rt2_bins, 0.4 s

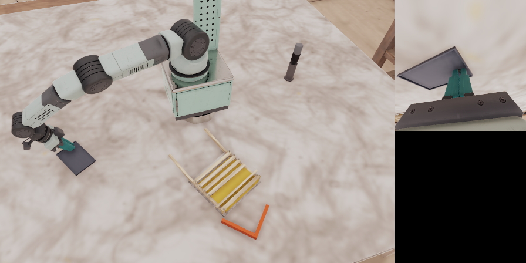R 68 -576 20, -10 41 -90, -97 -24 0, 6. Camera 901 -280 1010, -59 19 -78, 30 95 0

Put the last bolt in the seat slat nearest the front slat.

0 129 129 146 127 126 130 240
